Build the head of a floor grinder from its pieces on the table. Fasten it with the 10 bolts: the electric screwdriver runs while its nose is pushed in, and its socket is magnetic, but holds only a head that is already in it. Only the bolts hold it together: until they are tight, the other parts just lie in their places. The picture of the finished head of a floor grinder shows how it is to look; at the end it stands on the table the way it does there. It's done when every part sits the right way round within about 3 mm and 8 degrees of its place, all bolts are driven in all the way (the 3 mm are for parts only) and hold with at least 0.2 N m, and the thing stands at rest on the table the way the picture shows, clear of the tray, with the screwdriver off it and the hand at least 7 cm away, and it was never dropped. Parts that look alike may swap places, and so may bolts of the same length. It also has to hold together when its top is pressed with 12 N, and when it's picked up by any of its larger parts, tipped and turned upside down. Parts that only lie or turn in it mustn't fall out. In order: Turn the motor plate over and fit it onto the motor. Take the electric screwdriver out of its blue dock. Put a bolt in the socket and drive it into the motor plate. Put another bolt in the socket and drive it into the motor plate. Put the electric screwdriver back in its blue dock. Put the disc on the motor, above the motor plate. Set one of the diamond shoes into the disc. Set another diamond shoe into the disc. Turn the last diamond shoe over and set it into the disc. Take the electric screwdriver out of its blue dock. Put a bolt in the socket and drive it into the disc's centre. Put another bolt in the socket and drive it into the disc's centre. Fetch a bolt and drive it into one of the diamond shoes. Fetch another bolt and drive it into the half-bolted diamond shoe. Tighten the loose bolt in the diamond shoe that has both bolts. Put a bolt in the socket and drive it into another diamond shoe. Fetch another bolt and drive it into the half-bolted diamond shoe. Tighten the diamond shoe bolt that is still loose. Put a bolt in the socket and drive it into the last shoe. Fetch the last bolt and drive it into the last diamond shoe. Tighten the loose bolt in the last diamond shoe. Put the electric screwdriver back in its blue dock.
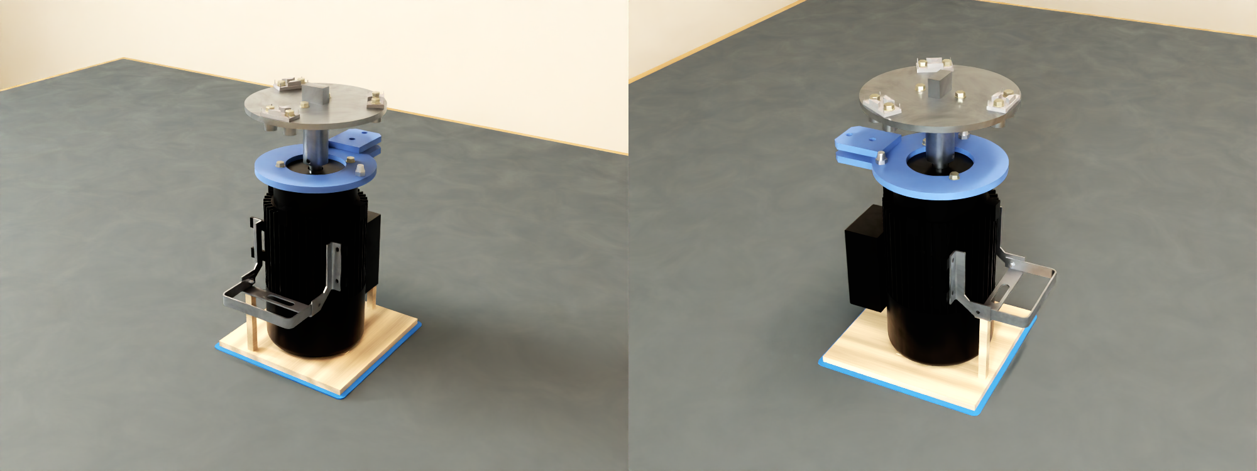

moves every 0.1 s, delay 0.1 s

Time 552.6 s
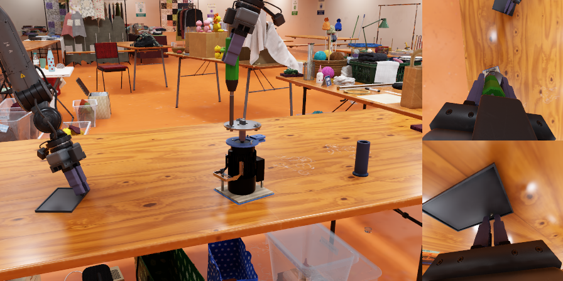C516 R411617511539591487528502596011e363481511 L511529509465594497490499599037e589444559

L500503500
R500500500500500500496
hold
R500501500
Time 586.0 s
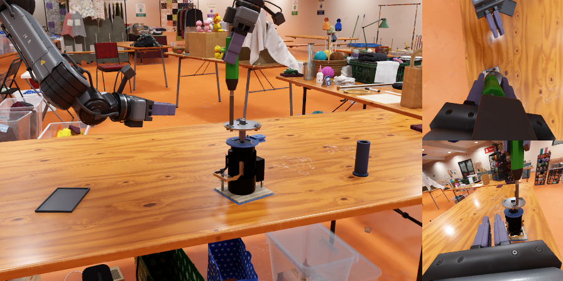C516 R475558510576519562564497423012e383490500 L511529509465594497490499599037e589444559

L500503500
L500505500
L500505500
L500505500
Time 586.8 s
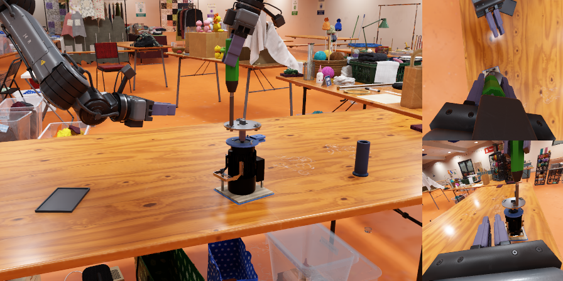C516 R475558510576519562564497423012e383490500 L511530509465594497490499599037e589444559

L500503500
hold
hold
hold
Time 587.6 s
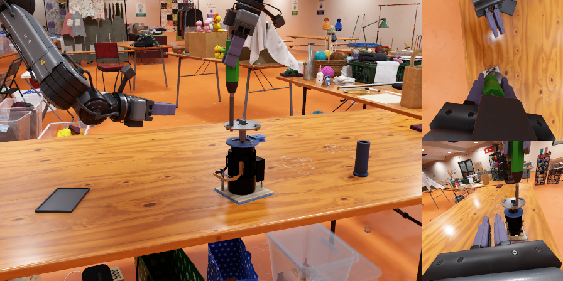C516 R475558510576519562564497423012e383490500 L511530509465594497489499599037e589445559

hold
hold
hold
hold
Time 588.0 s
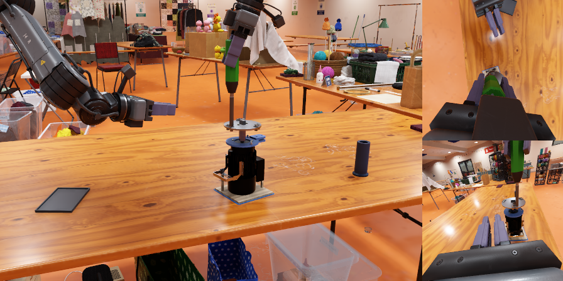C516 R475558510576519562564497423012e383490500 L511531509465594498490499599037e589445559

hold
L500503501
hold
L500503500
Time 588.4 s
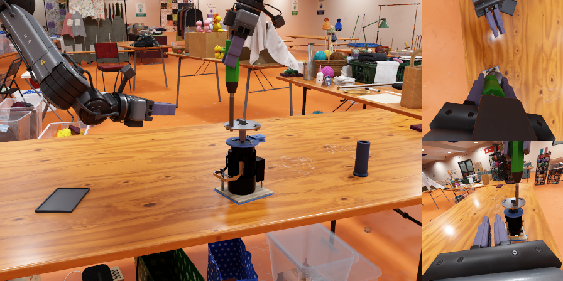C516 R475558510576519562564497423012e383490500 L511531509465594497489499599037e589445559

hold
hold
hold
hold
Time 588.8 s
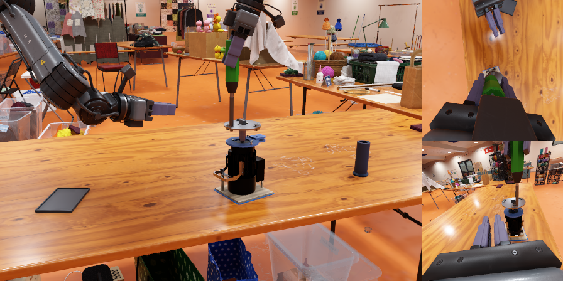C516 R475558510576519562564497423012e383490500 L511531509465594497489499599037e589445559

hold
hold
hold
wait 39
L500500500
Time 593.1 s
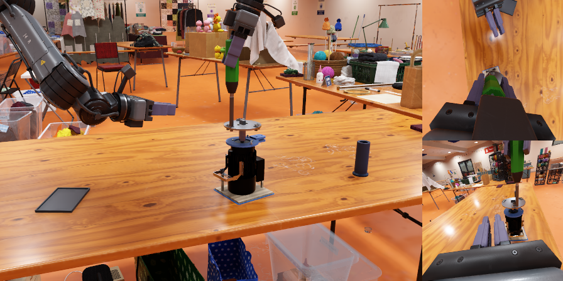C516 R475558510576519562564497423012e383490500 L511531509465594497490499599037e589445559

L500497501
L500495501
L500492500
L500486499
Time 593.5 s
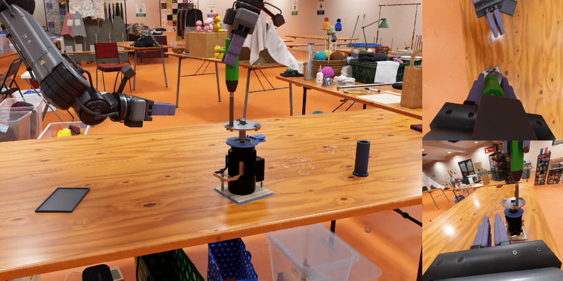C516 R475558510576519562564497423012e383490500 L511529509465594497489500599037e589444559

L501482499
L506482502
L514483505
L526488509500497499500
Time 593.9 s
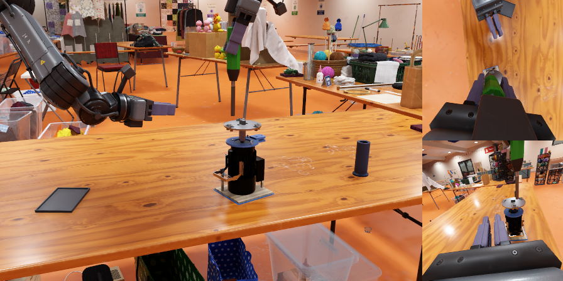C516 R475557510576519562563497423012e383490500 L513522510465594497490499599037e591441560

L536492514500494499500e518488533
L543496517500492500500
L548498517500491500500
L549499518501490499500
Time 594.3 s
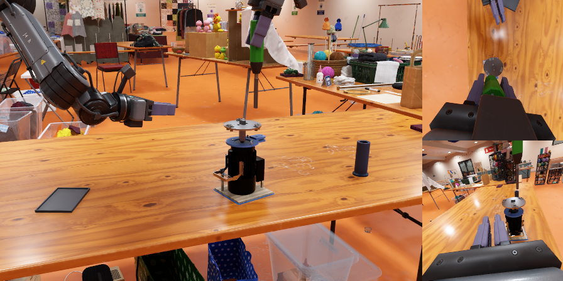C516 R475558510576519562564497423012e384490500 L530519516466594493480500598037e598436574

L548500518501490499500
L548502518500490499500
L548503518500490499500e505491543
L548504518500490500500
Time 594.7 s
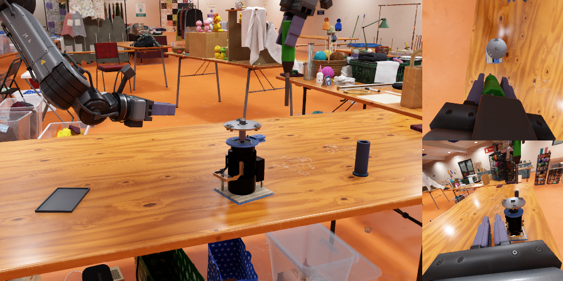C516 R475558510576519562564497423012e384490500 L552520524469594489465499594037e603433595

L547506518500490500500
L547509519500490499500
L548510518500490499500
L548511518500489500500
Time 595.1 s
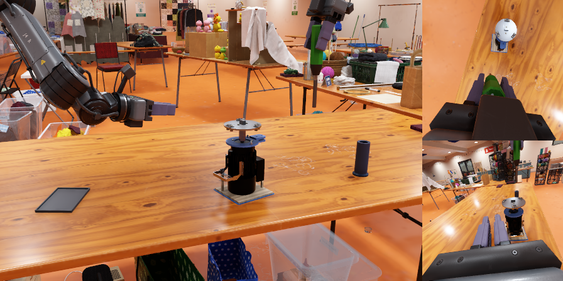C516 R475558510576519562564497423012e384490500 L573523533471594484451500587037e603430612

L546513517500489500500
L546515516500490500500
L545516516499490500500
L546517517499490500500
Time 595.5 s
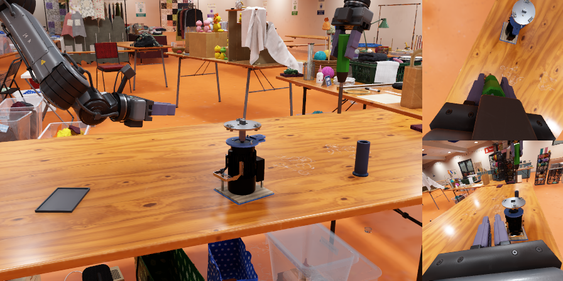C516 R475558510576519562563497423012e384490500 L594530540473594479437499578037e602430621

L546519517500491500500e500500501
L539523514500494500500
L530528510500497500500
L517536507500498500500
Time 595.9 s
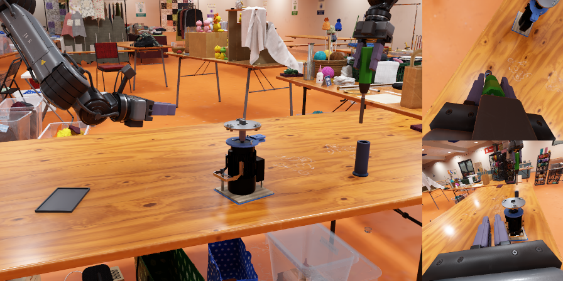C516 R475557510576519562563497423012e383490500 L613540547475594476429499570037e601431622

L507540502
L501541501
L499541500
L499538500
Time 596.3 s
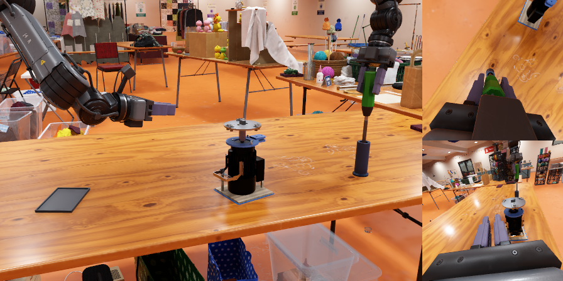C516 R475558510576519562564497423012e383490500 L616558548475594475428499569037e601439615

L499534500
L500525501
L501515501
L501506500
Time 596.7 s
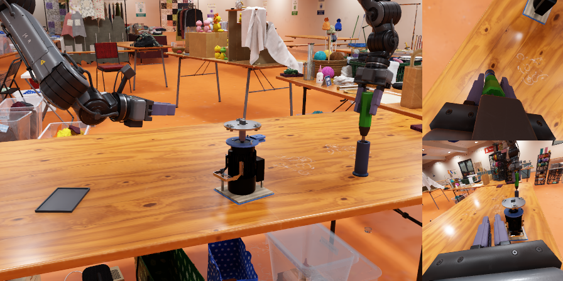C516 R475558510576519562564497423012e383490500 L615572549475594475428499569037e599449607

L501501500
hold
L500499500
hold
hold
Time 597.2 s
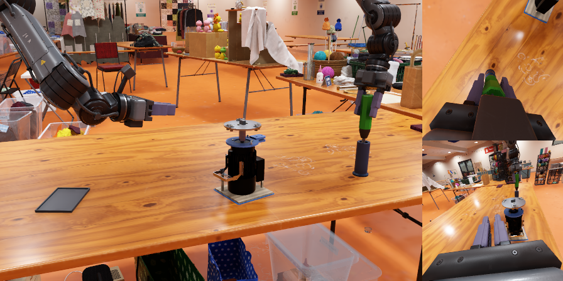C516 R475558510576519562564497423012e384490500 L615573548476594475428500569037e599450606

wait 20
L501500500
L501503501
L501505501
L501506501
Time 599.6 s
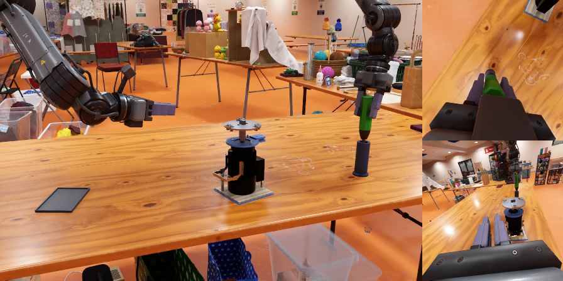C516 R475558510576519562564497423012e384490500 L616575549476594475428499569037e599451606

L500507500
L501507499
L501506500
L501505500
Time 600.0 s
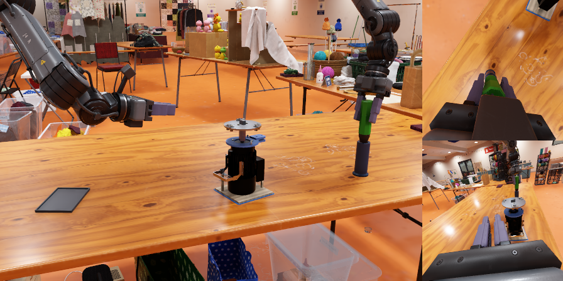C516 R475558510576519562564497423012e384490500 L616578549476594475428500569037e598453604

L500503501
hold
hold
hold
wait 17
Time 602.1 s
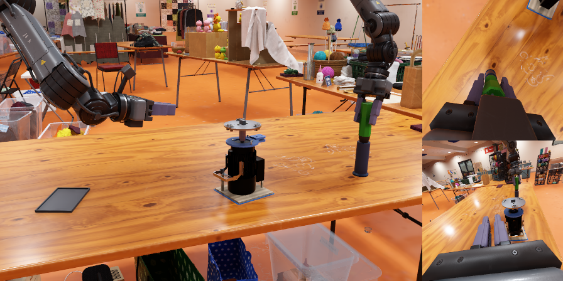C516 R475558510576519562564497423012e384490500 L616579549476594475428500569037e597454603

hold
hold
hold
hold
hold
L500501500500500500521
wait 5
L500499500
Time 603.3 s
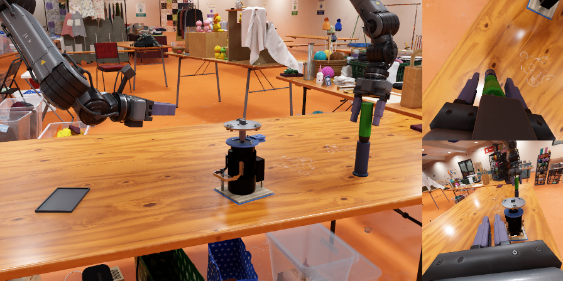C516 R475558510576519562564497423012e384490500 L616579549476594475428500569058e597454603

L501496501
L502492502e504491503
L504484504
L506476506
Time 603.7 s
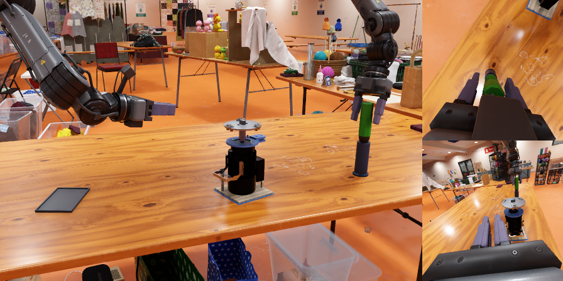C516 R475558510576519562564497423012e383490500 L616578549476594475428500569058e598452604

L509469509
L510465509
L508468508
L506473506
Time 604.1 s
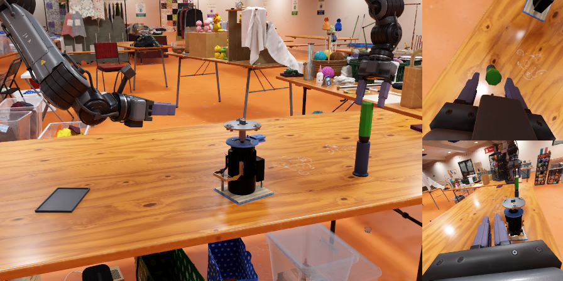C516 R475558510576519562564497423012e383490500 L620564553476594475428500569058e600443612

L503481503
L501489501
L500495500
L500499500
